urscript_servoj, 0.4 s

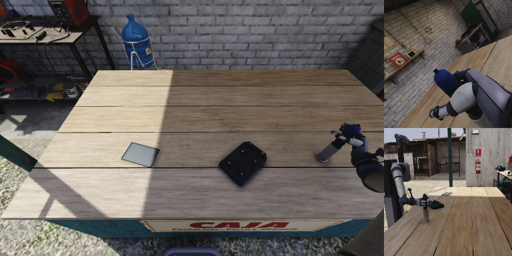R joints 105 61 -6 58 -65 61 126, 533 -571 172, 87 50 2, 50 -86 -9, 70, tips 12 -2 104, 17 81 105, 3 81 105, -10 81 102. Torso joints 754. Base. Head 0 50. Camera 128 -3 662, 64 0 -77, 0 -100 0
servoj([1.8274, 1.0598, -0.0990, 1.0112, -1.1323, 1.0675, 2.1924])
rq_move(34)
set_thumb([0.012, -0.002, 0.104])
set_index([0.017, 0.081, 0.105])
set_middle([0.003, 0.081, 0.105])
set_ring([-0.010, 0.081, 0.102])
set_torso([0.754])
set_base([0.000, 0.000, 0.0000])
set_head([-0.0005, 0.8712])

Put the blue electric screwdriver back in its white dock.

servoj([1.8485, 1.1611, -0.1830, 0.9844, -1.2086, 1.1666, 2.2620])
rq_move(35)
set_middle([0.003, 0.080, 0.105])
set_ring([-0.010, 0.081, 0.103])
set_base([0.000, 0.000, 0.0002])
